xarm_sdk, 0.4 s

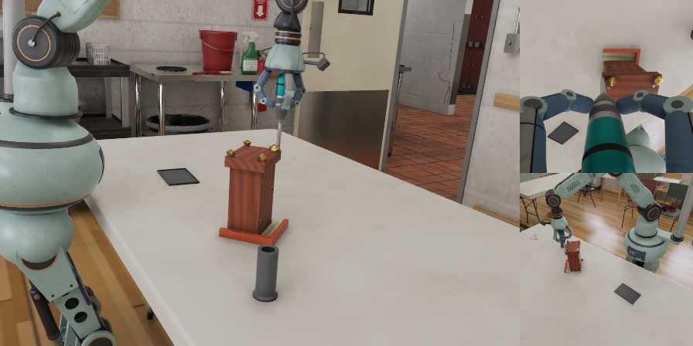R 450 -337 293, -5 -1 -100, -98 -18 5, 28, tips 0 -24 132, 19 10 131, -18 9 130. Base. Camera -193 -1315 494, 50 82 -29, 86 -51 6
arm.set_servo_cartesian([450.3, -336.8, 292.8, 177.3, 0.2, -79.6])
arm.set_gripper_position(168)
arm.move_thumb(0.0, -24.4, 131.6)
arm.move_index(19.1, 9.9, 130.8)
arm.move_middle(-18.0, 9.2, 130.2)
base.move(0.0, 0.0, 0.0)

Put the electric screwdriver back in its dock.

arm.set_servo_cartesian([449.6, -336.8, 289.4, 176.9, 0.3, -79.6])
arm.set_gripper_position(80)
arm.move_thumb(0.0, -15.9, 127.8)
arm.move_index(1.3, 2.7, 119.0)
arm.move_middle(-1.0, 1.3, 119.2)
